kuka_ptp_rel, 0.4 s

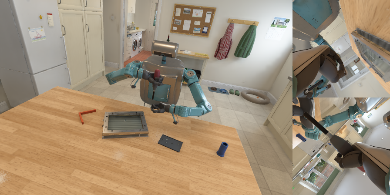R joints 96 24 -55 88 -48 45 48, 572 67 1153, 57 82 -3, -82 57 1, 0, tips 36 62 103, 20 35 71, 5 34 70. L joints 61 34 -45 96 127 -59 -152, 537 11 922, 49 -86 -14, 87 50 0, 0, tips 17 -39 106, 19 -52 108, 7 -44 70. Torso joints 171. Base. Camera 1406 153 1501, -86 -18 -48, -26 96 10

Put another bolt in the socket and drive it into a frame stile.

R: PTP_REL {A1 -2.59, A2 -1.08, A3 1.28, A4 -1.45, A5 1.86, A6 3.09, A7 -3.71}
R: SET_index({index_x -0.1, index_y 0.9, index_z 0.6})
L: PTP_REL {A1 1.60, A2 -1.67, A3 -0.01, A4 -3.85, A5 1.64, A6 -5.35, A7 -1.96}
